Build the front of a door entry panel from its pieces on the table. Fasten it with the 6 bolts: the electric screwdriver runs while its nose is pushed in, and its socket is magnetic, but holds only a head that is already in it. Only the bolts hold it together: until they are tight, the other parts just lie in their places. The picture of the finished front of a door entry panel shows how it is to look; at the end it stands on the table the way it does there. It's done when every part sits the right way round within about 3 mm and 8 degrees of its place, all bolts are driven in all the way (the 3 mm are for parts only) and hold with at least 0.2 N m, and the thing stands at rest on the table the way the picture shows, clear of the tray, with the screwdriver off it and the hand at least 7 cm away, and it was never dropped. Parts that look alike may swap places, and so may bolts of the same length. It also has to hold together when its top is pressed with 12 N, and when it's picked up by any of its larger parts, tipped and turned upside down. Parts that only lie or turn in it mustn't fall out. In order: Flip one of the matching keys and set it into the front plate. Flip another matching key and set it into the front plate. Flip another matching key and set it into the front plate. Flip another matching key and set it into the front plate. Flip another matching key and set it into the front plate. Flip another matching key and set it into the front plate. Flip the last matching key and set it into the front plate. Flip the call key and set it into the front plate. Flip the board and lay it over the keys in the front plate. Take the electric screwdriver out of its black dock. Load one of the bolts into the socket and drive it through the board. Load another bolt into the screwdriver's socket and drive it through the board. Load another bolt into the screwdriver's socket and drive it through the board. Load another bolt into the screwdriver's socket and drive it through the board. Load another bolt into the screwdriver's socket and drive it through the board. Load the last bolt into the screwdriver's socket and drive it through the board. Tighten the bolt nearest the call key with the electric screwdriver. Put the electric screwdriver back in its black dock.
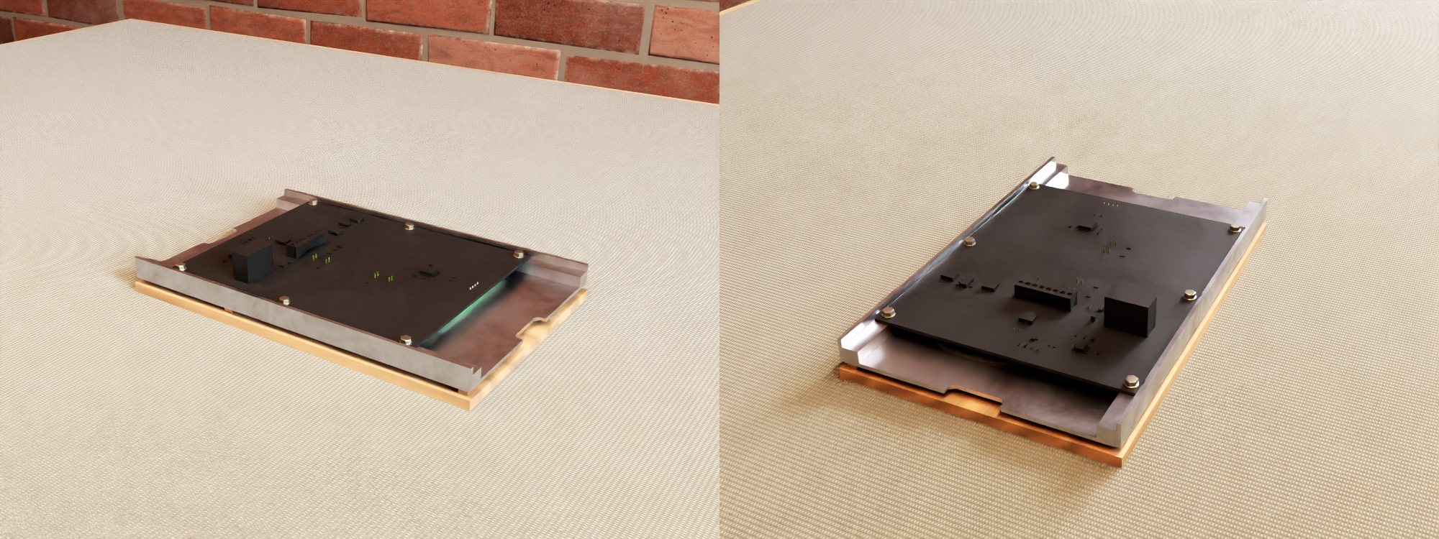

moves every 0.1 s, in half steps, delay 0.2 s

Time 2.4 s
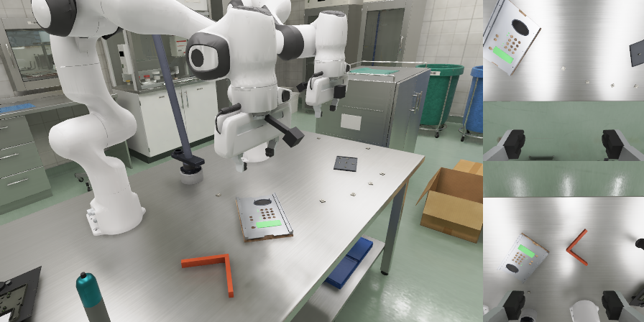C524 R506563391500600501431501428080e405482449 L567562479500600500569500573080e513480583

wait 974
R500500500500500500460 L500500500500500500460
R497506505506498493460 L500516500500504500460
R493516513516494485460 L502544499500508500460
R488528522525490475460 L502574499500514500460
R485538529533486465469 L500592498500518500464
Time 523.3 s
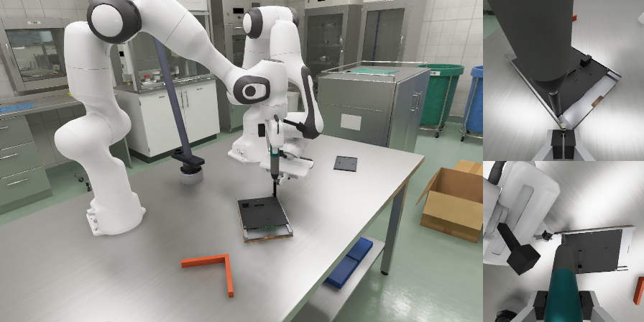C524 R524593480500600501502501400031e421487458 L527631488452552429417501556002e530492550

L497514495
L499510498
R500502500 L500506500
R500498500 L500506500
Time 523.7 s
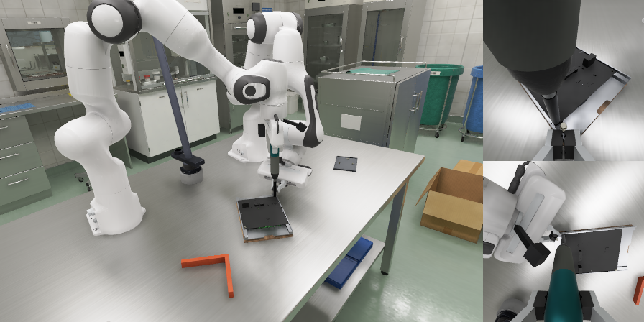C524 R524593480500600501502501400031e421487458 L525636485452549427417500555002e532496545

hold
L500504500
hold
hold
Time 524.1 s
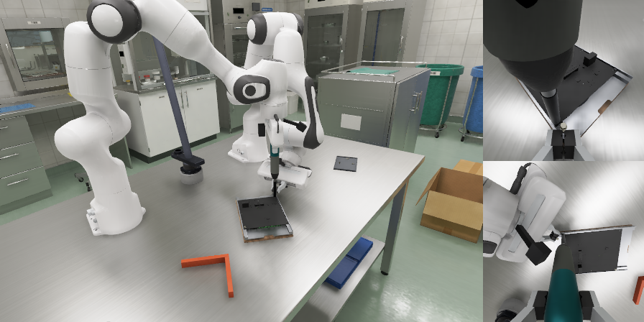C524 R524592480500600501502501400031e421487458 L525637485452549427417500555002e533497544

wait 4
R500498498 L500502500
R502494499 L500500500
L500498500
R502494500 L500496500
hold
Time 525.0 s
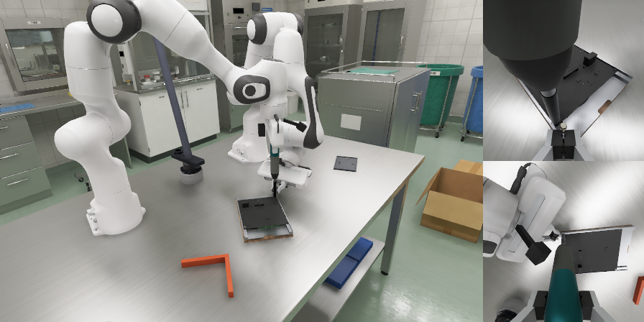C524 R524592480500600501503501400031e421487458 L525637485452549427416500555002e533497544

R500498500
R498500500
R496504499
R499504498
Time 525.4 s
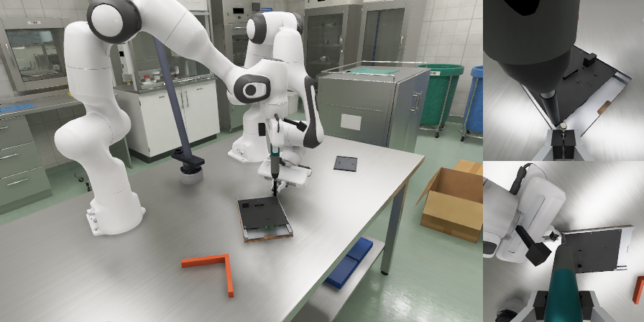C524 R524592480500600501502501400031e421487458 L525636485452550427416500555002e532496545

R499508498
R500508500
hold
hold
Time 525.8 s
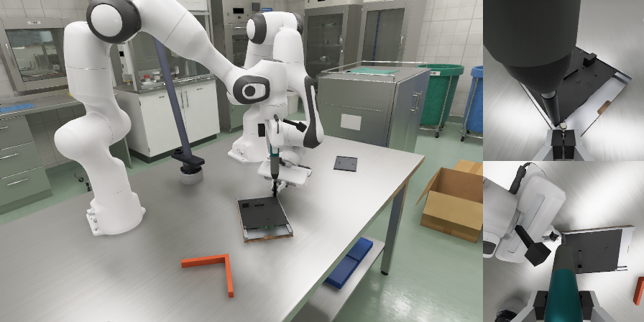C524 R524593480500600501502501400031e421486458 L525636485452550427416500555002e532496545

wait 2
R500506502
hold
R498506501
R496506501
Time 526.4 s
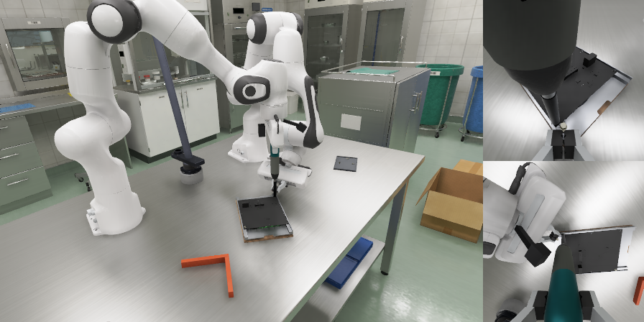C524 R524593480500600501502501400031e421487458 L525636485452550427416500555002e532496545

R496506501
R496506499
hold
R499506498
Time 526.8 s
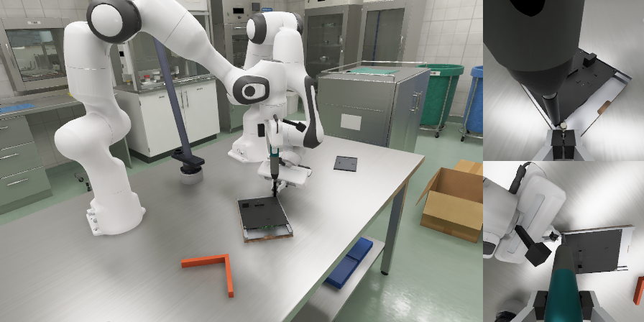C524 R524593480500600501502501400031e420486459 L525636485452550427416500555002e532496545

R499506498
R501506496
hold
R500506498
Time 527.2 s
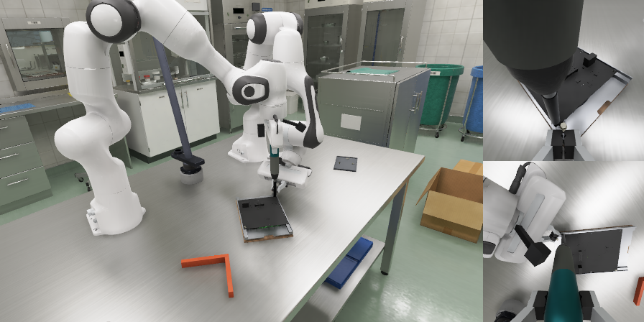C524 R524593480501600501503501400031e420486458 L525636485452550427416500555002e532496545

R500506498
R502506500
hold
R500506502
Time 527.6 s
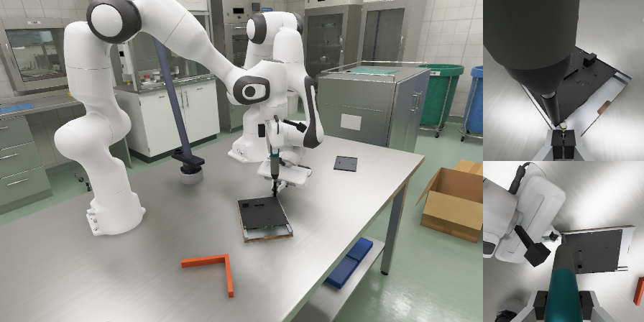C524 R524593479500600502503502400031e421487458 L525636485452550427416500555002e532496545

R498506501
hold
R496506499
hold
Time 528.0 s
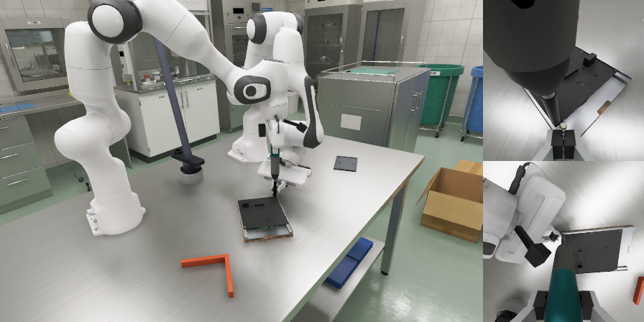C524 R524593480500600501502501400031e421487458 L525636485452550427416500555002e532496545

hold
hold
hold
L500502500
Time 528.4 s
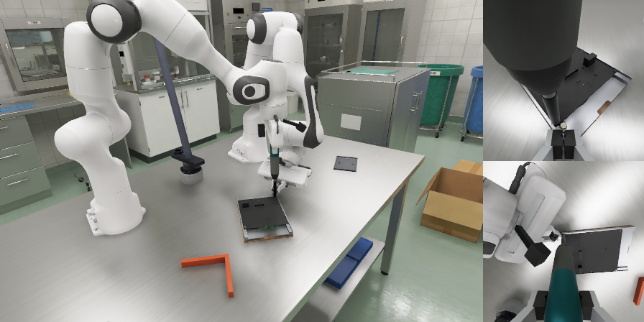C524 R524593480500600501502501400031e421486458 L525636485452550427416500555002e532496545

hold
R498504500 L498502500
R500500500 L498502500
R500498500 L498504500
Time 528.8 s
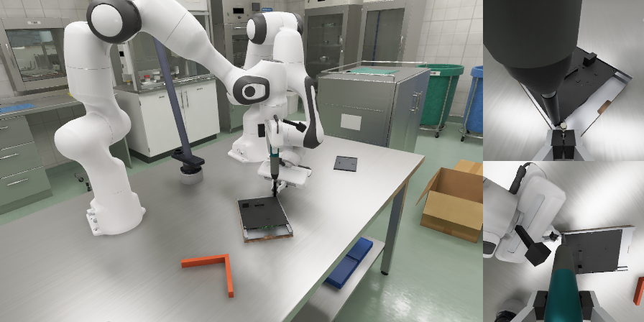C524 R524593480500600501502501400031e421486458 L525636485452550427416500555002e532497544

L500504500
hold
hold
hold
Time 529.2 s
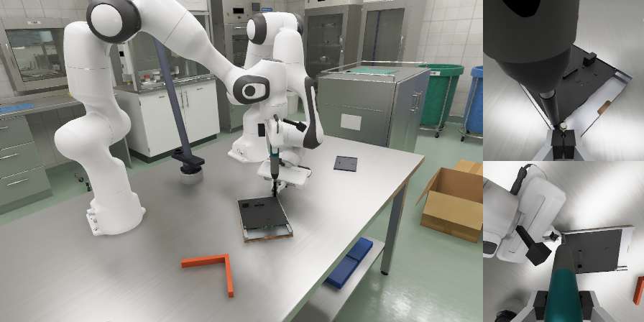C524 R524592480500600501502501400031e420486458 L525637485452549427416500555002e533497544

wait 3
R500498500 L500502500
R500494500 L500500500
L502498500
L502496500
hold
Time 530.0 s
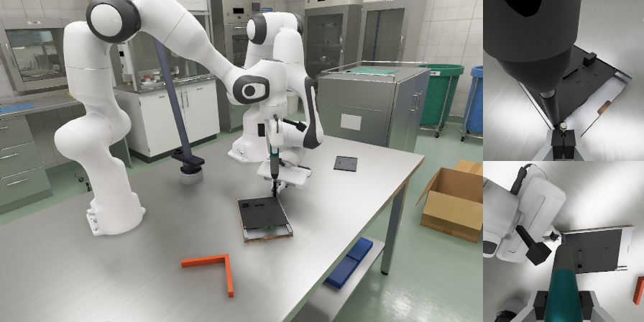C524 R524592480500600501502501400031e420486459 L525637485452550427416500555002e532497544

R500496500
R500500500
R500504500
R500504500
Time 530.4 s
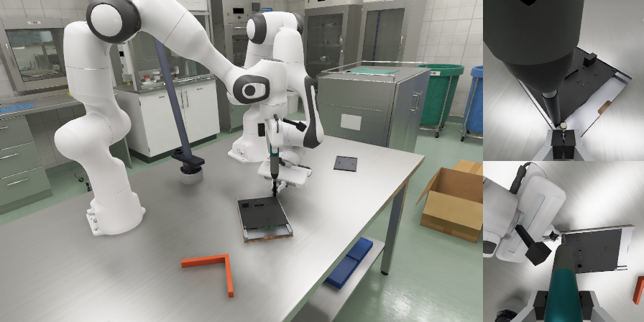C524 R524592480500600501502501400031e420486459 L525636485452550427416500555002e532496545

R498508500
hold
R498508500
hold
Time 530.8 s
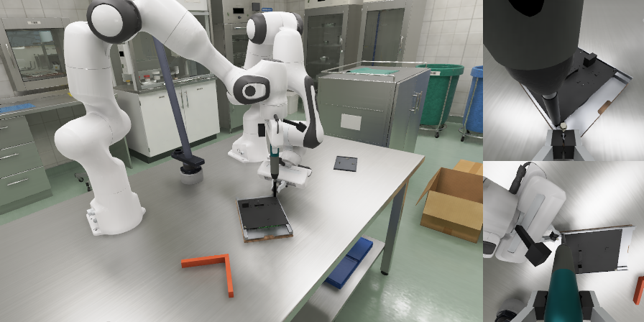C524 R524593480500600501502501400031e421487458 L525636485452550427416500555002e532496545

hold
hold
hold
hold
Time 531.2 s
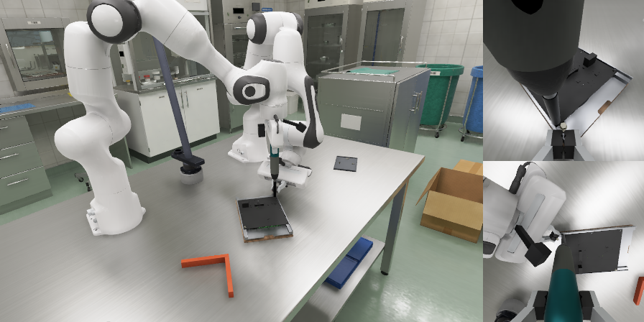C524 R524593480500600501502501400031e421487458 L525636485452550427416500555002e532496545

hold
R499506498
hold
R500506498
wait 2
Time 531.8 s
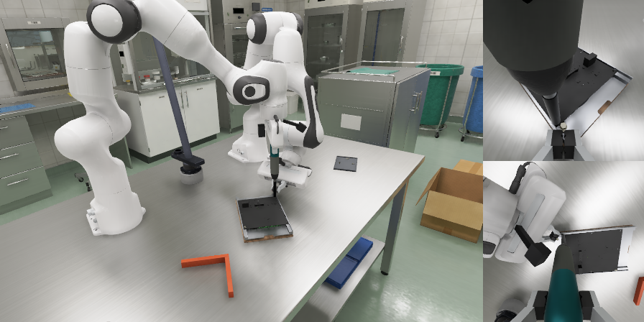C524 R524593480500600501503501400031e421487458 L525636485452550427416500555002e532496545

R498506500
hold
R496506499
hold
R498506500
